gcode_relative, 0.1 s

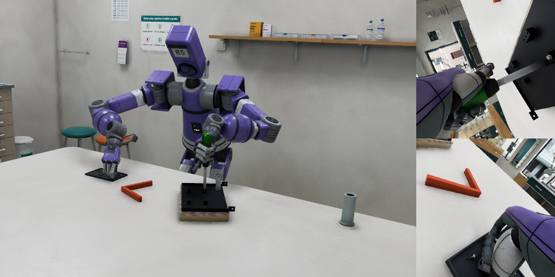R 607 -145 757, 11 3 -99, 94 31 11, 0, tips 18 40 105, 19 54 106, 7 45 62, -10 43 55. L 708 315 920, 59 73 -34, -76 65 9, 0, tips 65 -96 79, 21 -31 72, 5 -28 61, -11 -26 56. Base. Camera 2004 725 1324, -92 -31 -23, -33 94 4

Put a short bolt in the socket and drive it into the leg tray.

T1 G91 G1 X0.6 Y0.0 Z-0.3
T2 G91 G1 X-0.2 Y0.0 Z-0.7
